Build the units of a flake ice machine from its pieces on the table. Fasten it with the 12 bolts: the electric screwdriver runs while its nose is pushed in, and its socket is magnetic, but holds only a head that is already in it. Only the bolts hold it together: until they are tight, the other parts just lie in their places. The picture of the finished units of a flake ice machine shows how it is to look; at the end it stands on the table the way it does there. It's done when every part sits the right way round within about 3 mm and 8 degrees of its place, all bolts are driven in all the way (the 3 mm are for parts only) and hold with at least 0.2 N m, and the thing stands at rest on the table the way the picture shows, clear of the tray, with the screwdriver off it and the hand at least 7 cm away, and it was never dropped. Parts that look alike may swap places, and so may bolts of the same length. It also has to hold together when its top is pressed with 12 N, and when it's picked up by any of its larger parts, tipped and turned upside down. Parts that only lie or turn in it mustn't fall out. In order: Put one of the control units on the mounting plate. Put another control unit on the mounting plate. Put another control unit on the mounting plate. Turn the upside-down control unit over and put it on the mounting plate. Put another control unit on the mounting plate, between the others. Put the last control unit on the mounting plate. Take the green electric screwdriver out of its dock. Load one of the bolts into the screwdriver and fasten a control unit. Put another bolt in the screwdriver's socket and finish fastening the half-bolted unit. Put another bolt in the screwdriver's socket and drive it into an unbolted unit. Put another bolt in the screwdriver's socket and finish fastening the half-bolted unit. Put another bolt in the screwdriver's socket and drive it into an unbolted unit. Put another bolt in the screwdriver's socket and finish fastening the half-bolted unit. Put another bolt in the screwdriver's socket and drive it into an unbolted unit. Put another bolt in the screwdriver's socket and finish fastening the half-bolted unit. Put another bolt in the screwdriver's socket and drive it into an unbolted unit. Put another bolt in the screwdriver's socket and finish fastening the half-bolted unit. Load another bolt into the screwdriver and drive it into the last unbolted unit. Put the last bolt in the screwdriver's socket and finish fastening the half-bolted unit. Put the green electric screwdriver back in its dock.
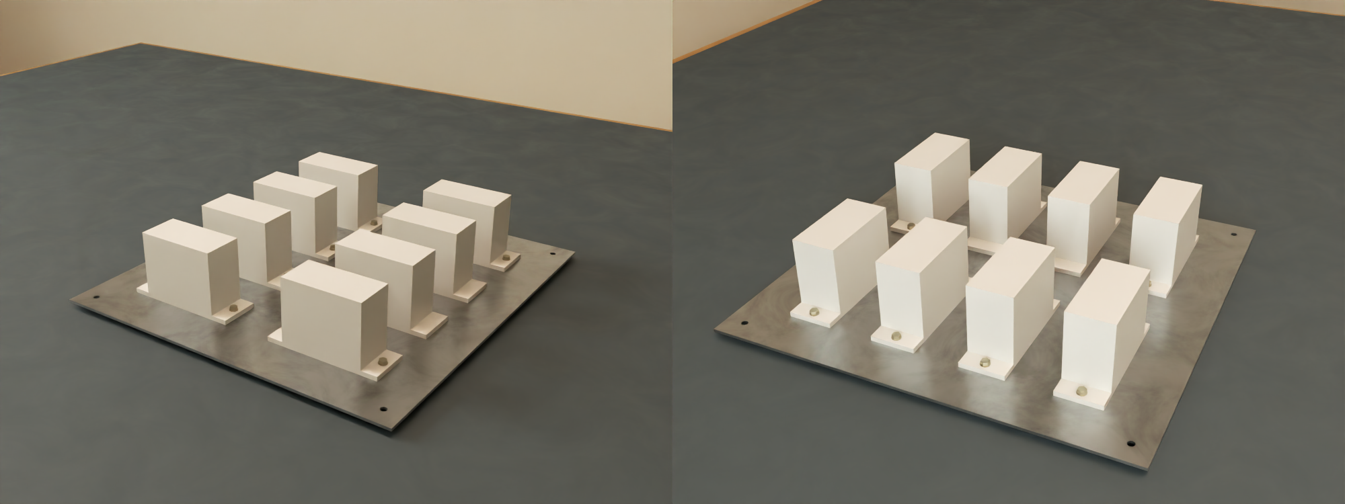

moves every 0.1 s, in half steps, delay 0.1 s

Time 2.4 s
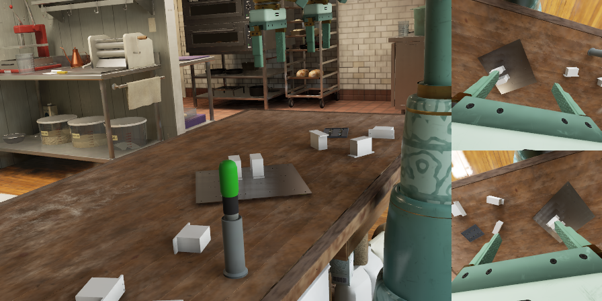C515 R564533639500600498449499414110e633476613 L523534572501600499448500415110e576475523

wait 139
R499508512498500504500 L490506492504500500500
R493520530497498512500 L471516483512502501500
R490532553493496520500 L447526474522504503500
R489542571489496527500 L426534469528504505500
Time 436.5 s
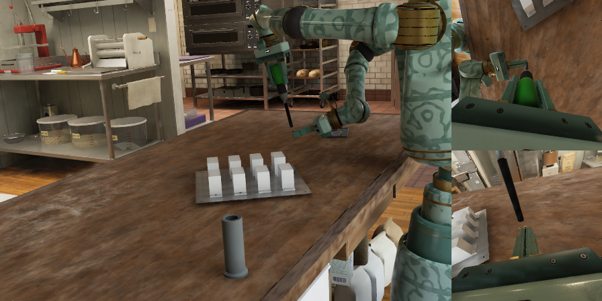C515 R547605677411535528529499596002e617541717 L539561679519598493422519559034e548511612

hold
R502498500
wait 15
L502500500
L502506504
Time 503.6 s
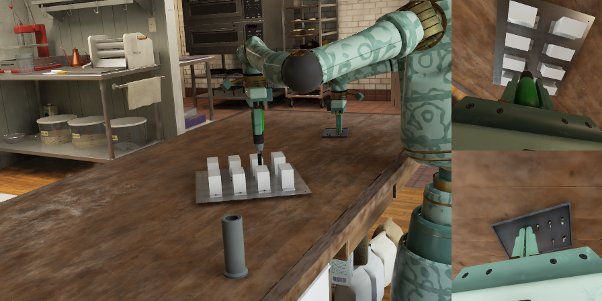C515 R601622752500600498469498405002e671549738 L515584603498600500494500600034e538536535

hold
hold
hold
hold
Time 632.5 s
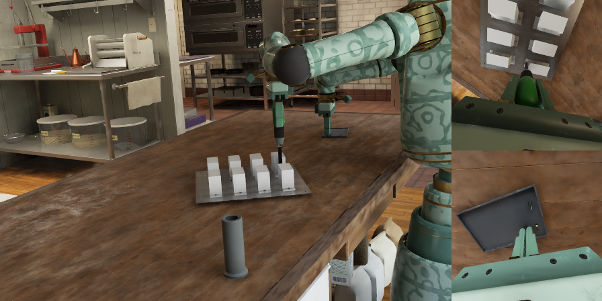C515 R588622743500600498466498406002e660553735 L531582617498600500494500600034e534532545

hold
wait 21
R500500500
R498488496500504498500 L502490498
R496474494498508494500 L502466494
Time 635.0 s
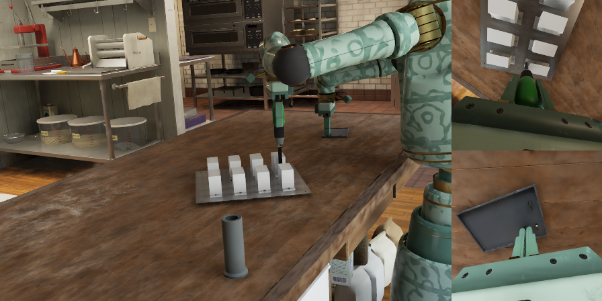C515 R588622743500600498466499406002e660553735 L531582617498600500494500600034e534532545

R493466488496516490500 L503436488
R491468484493526484500 L507410484
R489474480491532482500 L516402493506496498500
R485478477489534482500 L522406509514492493500
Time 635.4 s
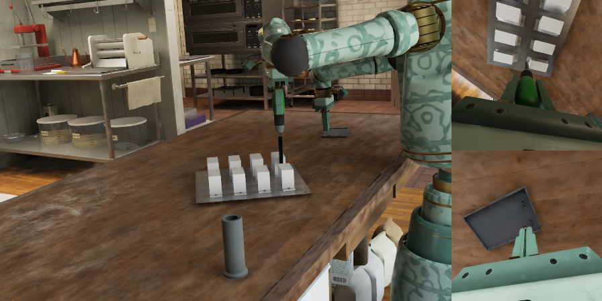C515 R587617741507600495455499411002e655551736 L531570615499600500494500600034e533525543

R485480473487532483500 L536410534520488491500
R483478473485532485500 L549420556520486491500
R483480473485532485500 L554442574520486493500
R481480471485532485500 L552466586522486493500
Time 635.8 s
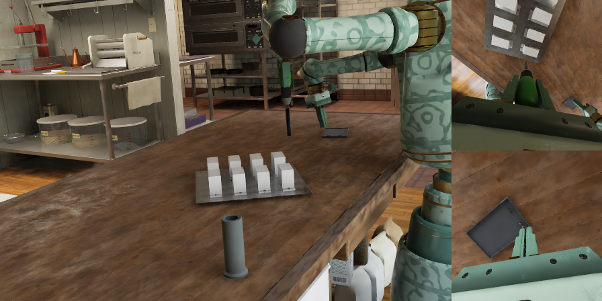C515 R584612736516597483434498425002e646548734 L538552621503599512485488598034e533516545

R479484469485532487500 L550486592522486493500
R477486469483532489500 L551498596524486493500
R479486469483532489500 L549512596524486495500
R479488469481532489500 L547520596524484495500
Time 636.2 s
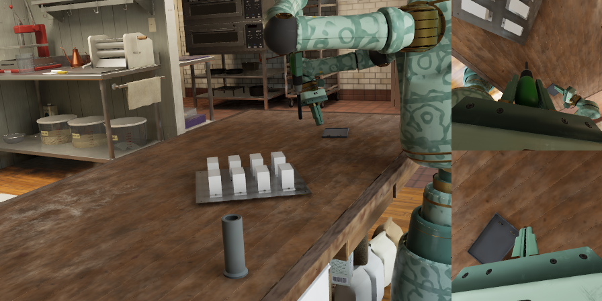C515 R579609729520592467418498443002e638546732 L549548641506596528474475593034e531516557

R476488467482532491500 L545528594524484495500e503550566
R474488467482532493500 L541536594524484495500
R474488465480534493500 L538542590524482495500
R474490465480532495500 L536544584522482497500
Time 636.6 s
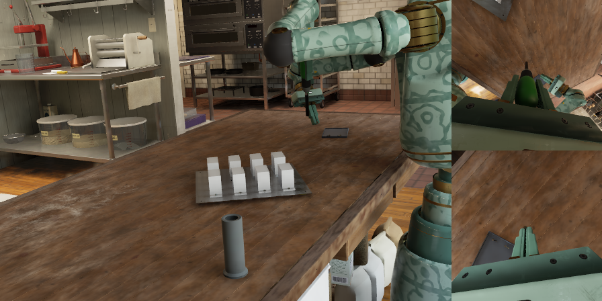C515 R574607722517585451407498464002e633545729 L558554661505590544463461584034e531525572

R476494465480532497500 L529540573520486499500
R476494465480532497500 L521538563518488499500
R481494469482530497500 L510532546512492499500
R483496471484526499500 L505526530506496500500
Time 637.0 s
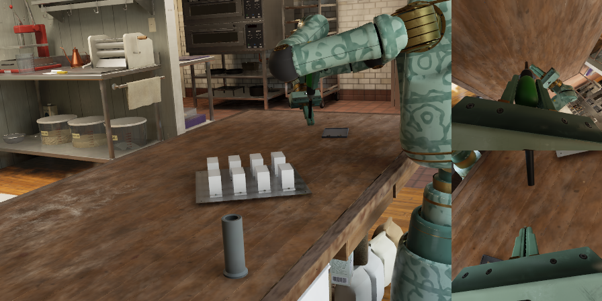C515 R568605714505575434400498491002e632548728 L565564679501582557453450573034e536538584

R489500473488518501500 L503516514
R493500474494510500500
R497500484498504500500
hold
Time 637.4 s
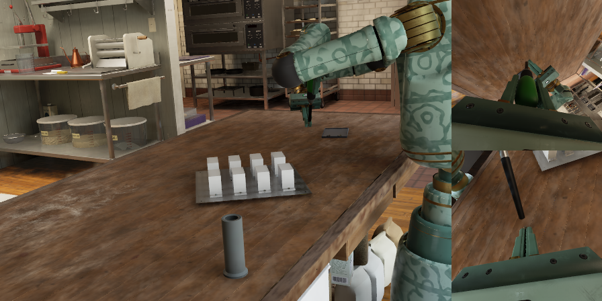C515 R566605709497570429400499502002e634550728 L565567682500582558452450572034e536539585

hold
hold
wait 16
L500498500
L500502500502500500500
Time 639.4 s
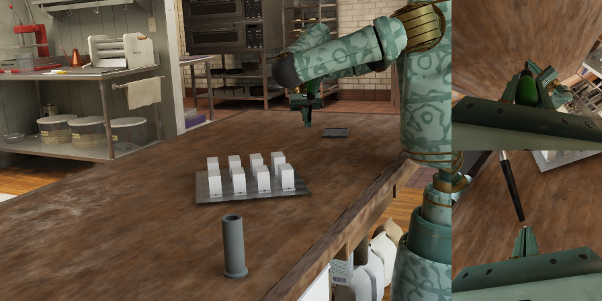C515 R566605708497570429400498503002e634550728 L565567682500582558452449572034e536539585

L500506502504500500500
L500506502
R500496500 L500504504
L500502506
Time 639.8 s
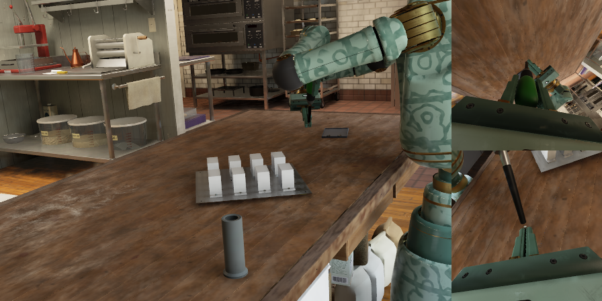C515 R566605708497570429400498503002e634550728 L565569682500581559452448571034e537541585

L500502504
L502502502
L502500502
L502500502
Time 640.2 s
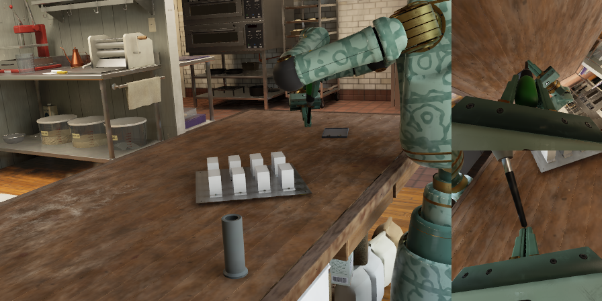C515 R566605708497570429400498503002e634550728 L565570683500581559452449571034e537542585

L502502502
hold
L502496498
R500496498
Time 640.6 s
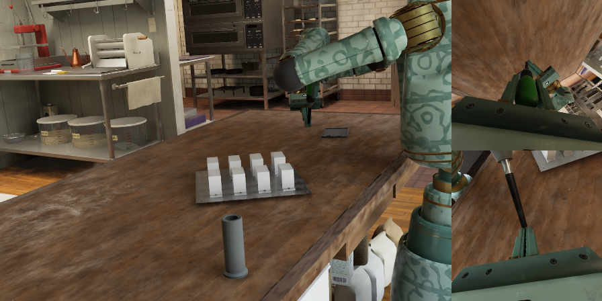C515 R566605709497571429400498503002e634550728 L565570684500581559452448571034e537542585

hold
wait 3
L502500500
L502502502
L500506504
